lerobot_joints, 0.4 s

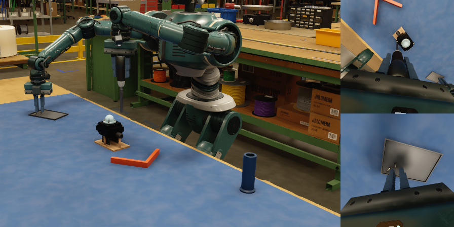R joints 93 52 -123 68 -76 63 139, 523 -425 790, 0 0 -100, -80 60 0, 12. L joints 100 30 -82 104 -79 101 115, 418 87 1032, 0 1 -100, 64 -77 0, 34. Torso joints 355. Base. Camera 1268 1432 1377, -60 -74 -30, -78 62 2
{"right_j1.pos": 93.3, "right_j2.pos": 51.8, "right_j3.pos": -123.1, "right_j4.pos": 68.1, "right_j5.pos": -75.8, "right_j6.pos": 62.6, "right_j7.pos": 138.8, "right_grip.pos": 11, "left_j1.pos": 100.1, "left_j2.pos": 29.8, "left_j3.pos": -82.0, "left_j4.pos": 103.6, "left_j5.pos": -78.6, "left_j6.pos": 100.6, "left_j7.pos": 115.2, "left_grip.pos": 31, "t1.pos": 355.1, "forward.pos": 0.0, "left.pos": 0.0, "turn_left.pos": 0.0}

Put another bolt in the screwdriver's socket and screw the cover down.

{"right_j1.pos": 93.2, "right_j2.pos": 51.9, "right_j3.pos": -123.1, "right_j4.pos": 68.1, "right_j5.pos": -75.7, "right_j6.pos": 62.4, "right_j7.pos": 138.5, "right_grip.pos": 8, "left_j1.pos": 100.2, "left_j2.pos": 29.8, "left_j3.pos": -81.9, "left_j4.pos": 103.6, "left_j5.pos": -78.5, "left_j6.pos": 100.7, "left_j7.pos": 115.2, "left_grip.pos": 0, "t1.pos": 355.1, "forward.pos": 0.0, "left.pos": 0.2, "turn_left.pos": 0.0}
